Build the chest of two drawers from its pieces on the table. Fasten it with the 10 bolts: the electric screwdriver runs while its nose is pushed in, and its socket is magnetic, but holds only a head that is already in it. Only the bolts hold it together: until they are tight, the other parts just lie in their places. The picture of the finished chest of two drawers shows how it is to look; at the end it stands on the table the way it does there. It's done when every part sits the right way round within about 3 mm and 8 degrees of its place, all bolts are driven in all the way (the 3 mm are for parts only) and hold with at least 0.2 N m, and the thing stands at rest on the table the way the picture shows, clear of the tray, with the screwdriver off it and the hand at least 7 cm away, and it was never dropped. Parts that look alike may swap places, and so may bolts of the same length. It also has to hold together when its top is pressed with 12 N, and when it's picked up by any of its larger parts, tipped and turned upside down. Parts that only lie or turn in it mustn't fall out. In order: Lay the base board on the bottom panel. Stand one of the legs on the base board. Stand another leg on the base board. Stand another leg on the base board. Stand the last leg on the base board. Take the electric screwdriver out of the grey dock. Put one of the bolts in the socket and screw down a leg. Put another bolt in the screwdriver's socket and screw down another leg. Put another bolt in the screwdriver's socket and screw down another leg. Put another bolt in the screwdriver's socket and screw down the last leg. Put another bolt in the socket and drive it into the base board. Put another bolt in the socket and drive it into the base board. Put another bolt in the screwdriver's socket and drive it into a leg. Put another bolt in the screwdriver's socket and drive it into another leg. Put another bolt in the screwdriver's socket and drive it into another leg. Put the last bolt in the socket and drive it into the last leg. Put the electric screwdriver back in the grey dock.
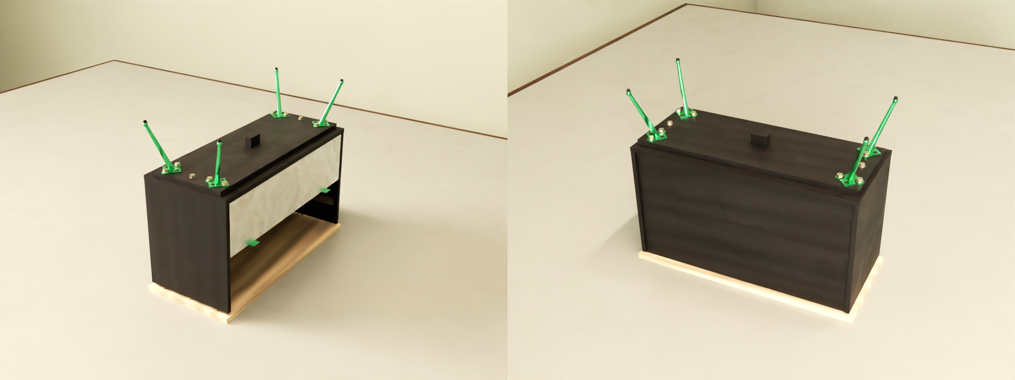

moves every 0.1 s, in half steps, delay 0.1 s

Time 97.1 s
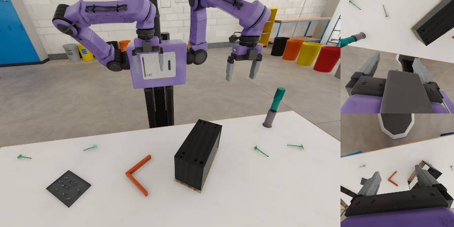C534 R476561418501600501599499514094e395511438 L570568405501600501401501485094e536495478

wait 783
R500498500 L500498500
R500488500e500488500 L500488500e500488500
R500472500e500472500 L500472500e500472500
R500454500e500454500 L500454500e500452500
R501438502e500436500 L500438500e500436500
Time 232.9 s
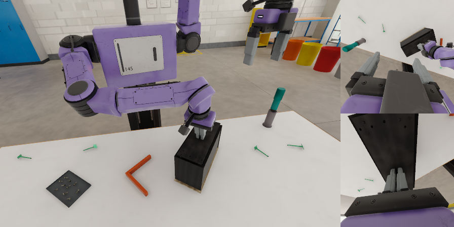C534 R526609363514596523413501549007e434559355 L567541370501600501405501468094e520468436

R504506499
R503506501
R501506502
R498506501
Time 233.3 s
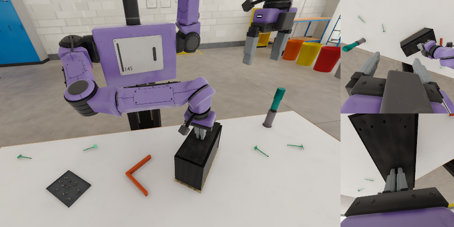C534 R526609363514596523413501549007e435558356 L567541370501600501405501468094e520468436

R497506499
R499506498
hold
hold
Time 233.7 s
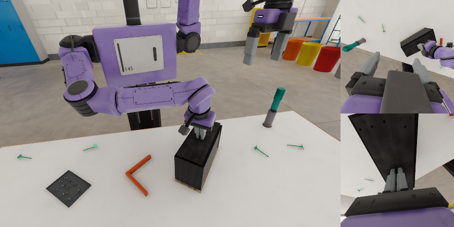C534 R526609363514596523413501549007e434558355 L567541370501600501405501468094e520468436

hold
R502508499
hold
hold
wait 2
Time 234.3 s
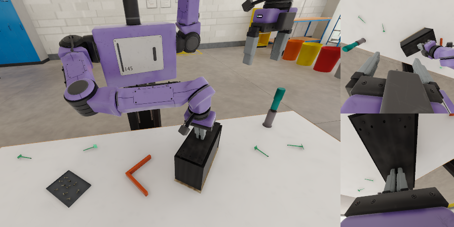C534 R526609363514596523413501549007e435558356 L567541370501600501405501468094e520468436

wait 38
R501506502
hold
R498504501
R497504499
R499504496499502498500
R501504496
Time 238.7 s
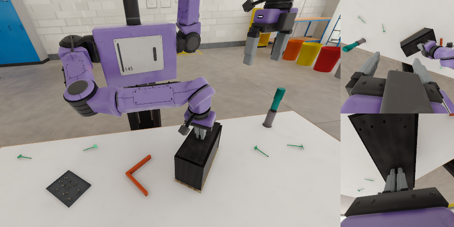C534 R526609363514596523413501549007e434558355 L567541370501600501405501468094e520468436

R503504497500500500500
R503504501500498500500
R501502504500500500500
R498500505
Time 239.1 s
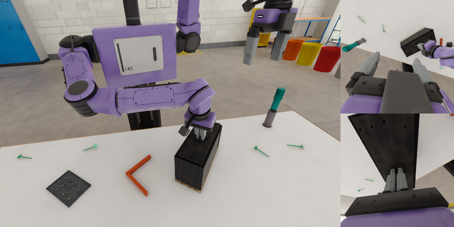C534 R526609363515596523413501549007e434558355 L567541370501600501405501468094e520468436

R496500501
R497500499
R499500498
R501500497
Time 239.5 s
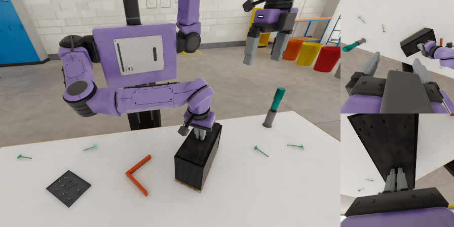C534 R525609363515596523413502549007e434558355 L567541370501600501405501468094e520468436

R500500500
hold
R499502503
hold
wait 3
